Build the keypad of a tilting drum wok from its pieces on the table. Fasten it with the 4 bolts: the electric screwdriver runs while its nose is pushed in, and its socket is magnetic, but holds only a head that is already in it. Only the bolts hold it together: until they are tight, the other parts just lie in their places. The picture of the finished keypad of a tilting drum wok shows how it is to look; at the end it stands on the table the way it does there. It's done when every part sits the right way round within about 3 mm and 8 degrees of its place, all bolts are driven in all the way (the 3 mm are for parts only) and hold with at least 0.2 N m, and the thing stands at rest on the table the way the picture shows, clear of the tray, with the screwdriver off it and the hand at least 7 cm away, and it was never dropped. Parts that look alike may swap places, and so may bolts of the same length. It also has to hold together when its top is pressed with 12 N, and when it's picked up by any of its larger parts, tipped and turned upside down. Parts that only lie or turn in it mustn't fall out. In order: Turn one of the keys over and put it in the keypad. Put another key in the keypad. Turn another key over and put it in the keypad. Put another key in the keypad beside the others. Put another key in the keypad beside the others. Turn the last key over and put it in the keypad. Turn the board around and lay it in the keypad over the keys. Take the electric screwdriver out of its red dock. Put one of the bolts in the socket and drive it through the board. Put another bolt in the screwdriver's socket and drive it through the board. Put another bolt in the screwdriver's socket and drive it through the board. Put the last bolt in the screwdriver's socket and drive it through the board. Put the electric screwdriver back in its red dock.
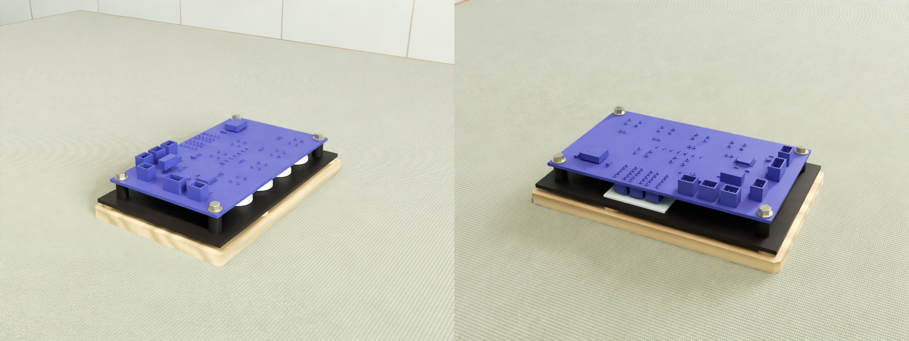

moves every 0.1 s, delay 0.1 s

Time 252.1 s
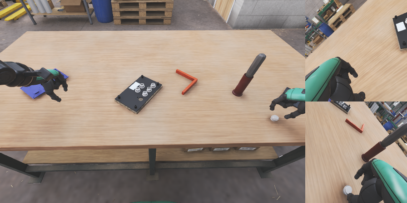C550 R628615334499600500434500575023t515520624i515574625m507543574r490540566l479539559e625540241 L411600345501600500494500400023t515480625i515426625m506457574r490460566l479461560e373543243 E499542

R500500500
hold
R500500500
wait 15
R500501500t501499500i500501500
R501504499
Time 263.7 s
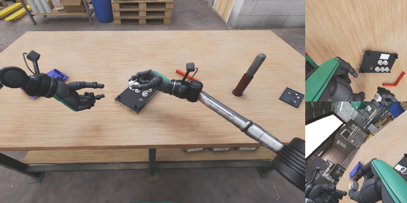C550 R482588346407500464464500593010t515530625i515565625m507544564r490542557l479541552e583582273 L453589337593517534519402495023t515480625i515427625m506457574r490460566l479461560e375553243 E499542

L515499501497498488500
Rt501508498 L519500503498499492500e505509507
L519500506
L515499506500500499500
L509500503
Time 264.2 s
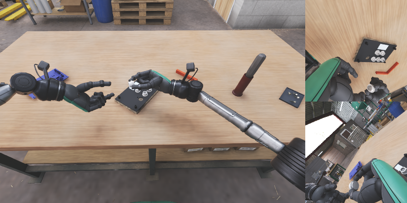C550 R482588346407500464464500593010t515530624i515565625m507544564r490542557l479541552e583582273 L461588339593500536500400500023t515480625i515427625m506457574r490460566l479461560e378558246 E499542

L504499501
hold
hold
L500500500
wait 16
L501500500
L503500501
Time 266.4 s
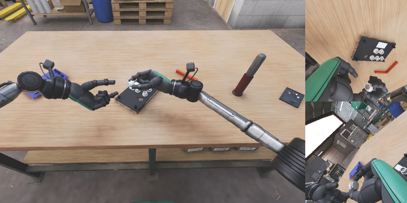C550 R482588346407500464464500593010t515530624i515565625m507544564r490542557l479541552e583582273 L464588340593500536500400500023t515480625i515427625m506457574r490460566l479461560e379559247 E499542

L507500502
L514500506
L520501509501500499500
L521501510
L519501508
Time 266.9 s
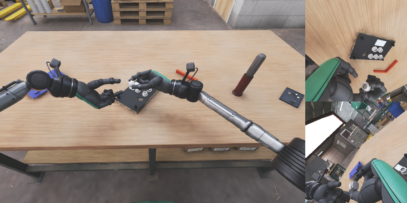C550 R482588347407500464464500593010t515530624i515565625m507544564r490542557l479541552e583582273 L469589342593499536499400500023t515480625i515427625m506457574r490460566l479461560e382562251 E499542

L515499506500499500500
L512498504
L507499503
L504499502
hold
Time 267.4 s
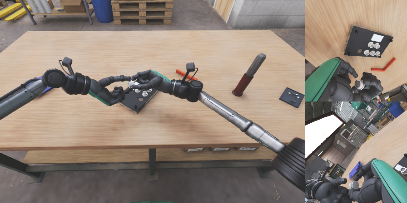C550 R482588346407500464464500593010t515530624i515565625m507544564r490542557l479541552e583582273 L477589345593499537499400500023t515480625i515427625m506457574r490460566l479461560e386565256 E499542

hold
Lt500499500
Lt500495500i500504500
hold
Lt500495500i500504500
Lt500495500i499504500
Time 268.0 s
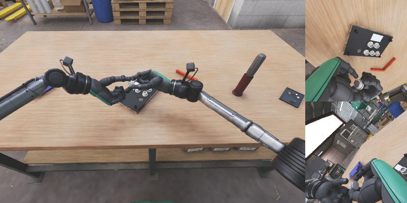C550 R482588346407500464464500593010t515530624i515565625m507544564r490542557l479541552e583582273 L477589345593499537499400500017t515476625i515430625m506457574r490460566l479461560e386566256 E499542

Lt500495500i499504500
Lt500495500i500505500
Lt500495500i500505500
Lt500496500i501505500
Rt500508498 Lt500495500i501505500
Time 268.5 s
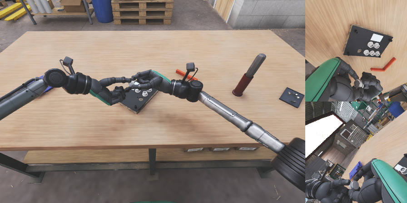C550 R482588346407500464464500593010t515530624i515565625m507544564r490542557l479541552e583582273 L477589345593499537499400500008t515469625i515435626m506457574r490460566l479461560e386565256 E499542

Lt500497499i500504499
Lt501493498i501507498m500500497r500500497l500500498
Ll501500497
Lt500491498i501509498m500500497
Lm500500497r500500497l501499497
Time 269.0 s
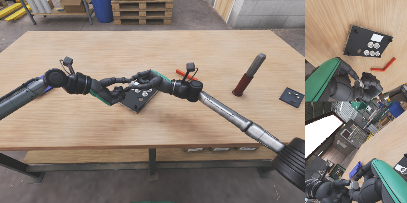C550 R482588346407500464464500593010t515530624i515566625m507544564r490542557l479541552e583582273 L477589345593499537499400500006t515468625i516437626m506456572r490460563l479461557e386565256 E499542

Lm500500497
Lt501492498m500500497r500500497l500500498
Lm500500497r500500497l500500498
Lm500500497
Lm500500497r499499498l500499498
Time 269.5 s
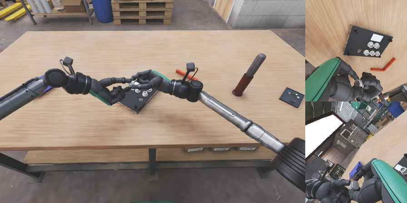C550 R482588346407500464464500593010t515530624i515566625m507544564r490542557l479541552e583582273 L477589345593499537499400500006t515468625i515437626m506456567r491460559l479460554e386565256 E499542

Lm500499498
Ll500499499
Lr500498499
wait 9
Rt501504499i501497499
Rt501500500i500499500
Rt500499500i500501500
Rt500498500i500502500
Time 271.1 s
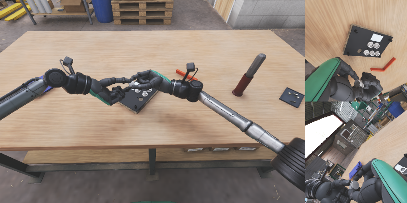C550 R482588346407500464464500593011t515529625i515566625m507544564r490542557l479541552e583582273 L477589345593499537499400500006t515468625i515437626m506455565r490458557l479459552e386565256 E499542

Rt500498500i500502500
hold
Rt500498500m500500501r500500501l500500501
Rt500498500m500499505r500499504l500498503
Rt500496500i500502500m500499507
Rt500497500m499500506l500499502
Rm499500505r500500502l500500502
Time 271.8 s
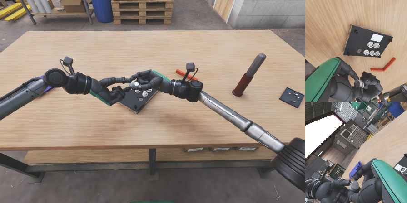C550 R482588346407500464464500593017t515524625i515570625m507543570r490541561l478539555e583582273 L477589345593499537499400500006t515468625i515437626m506455565r490458557l479459552e386565256 E499542

Rm500500502r500500502
Rt500497500i500502500m500500502
Rr500500502l500500502
Rt500498500r500500502
Rr500500502
R501500500t501499500i500501500m500500501r500500502l501500501
R503500501l501500501
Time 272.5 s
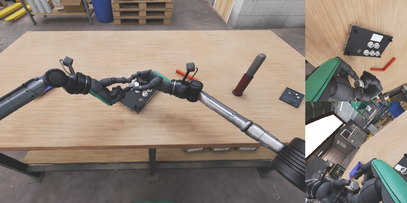C550 R482588346407500464464500593022t515521625i515573625m506543574r490541565l478540558e583582273 L477589345593499537499400500006t515468625i515437626m506455565r490458557l479459552e386566256 E499542

R509500503t500499500
R516500506e501503496
R523501508500500499500 L500500500500500502500
R529501508501500497500 L500501501501501505500
R533500507502500493500 L501502502503501509500
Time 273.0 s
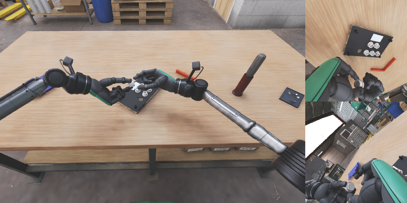C550 R488589349407500464464500593023t515520625i515573625m506543574r490541566l479539559e584582272 L477589345593500537500400500006t515468625i515437626m506455565r490458557l479459552e386565256 E499542

R534500503502500489500 L502503503505501513500
R535500501503500485500 L503503503506502516500
R537501499504500482500 L503502504506502518500
R537502499504501481500 L504503504506502518500
R536503499504501481500 L504503504506503518500
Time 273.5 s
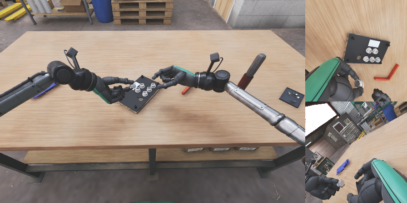C550 R506590350409522465465504593023t515520625i515573625m506543574r490541566l479539559e597573270 L478591347592519535523403491006t515468625i515437626m506455565r490458557l479459552e387563261 E499542

R535503498505501481500e525472494 L504503504505504518500
R535502496505501481500 L502503505505505519500
R536502496504501481500 L503504504505506518500
R536502498504501481500 L503504504505506518500
R536502500505502481500 L504504504504506518500e512493517
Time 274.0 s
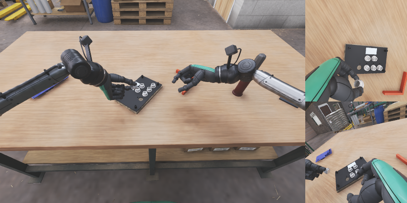C550 R525593349422554470469508595023t515520625i515573625m506543574r490541566l479539559e610559266 L479594349584545531552417478006t515468625i515437626m506455565r490458557l479459552e392562269 E499542

R535502500505502481500 L504503505504507518500
R534503499505502481500 L504503505505507518500
R534503498505502481500 L504503505504507518500
R535503497505502481500 L504503505503508517500
R535503498505502481500 L504503505502509517500
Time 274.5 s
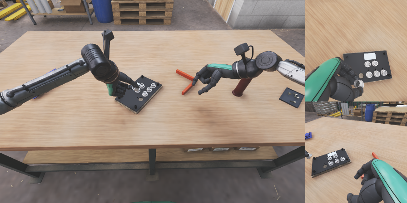C550 R545596349444580479476509597023t515520625i515573625m506543574r490541566l479539559e617550261 L480597351569568525572440465006t515468625i515437626m506455565r490458557l479459552e399559278 E499542

R535505498505503481500 L504504505502510516500
R536505499506503481500 L505503506502510516500
R536505498506503481500 L505504505501510516500
R535504497506503482500 L506505504501511517500e516491514
R533504497506502483500 L506505504501511516500
